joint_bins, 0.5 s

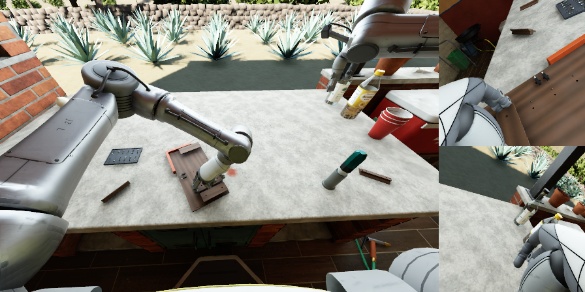R joints 110 87 -98 118 75 -84 93, 622 -414 317, 0 0 -100, 76 -65 0, 30, tips 14 19 123, 16 83 123, 7 47 80, -11 44 71. L joints 95 23 -95 115 110 -94 -134, 438 21 28, 7 -1 -100, 46 -89 4, 98, tips 9 6 134, 26 -108 135, 6 -108 136, -11 -47 60. Torso joints 604. Base. Camera 136 -6 544, 69 -3 -72, -4 -100 0

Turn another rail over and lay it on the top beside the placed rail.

128 128 128 128 128 128 128 74 128 128 128 128 128 128 128 128 128 128 128 128 127 127 127 127 127 128 129 204 128 128 127 128 128 128 128 128 128 128 128 128 128 128 128 128
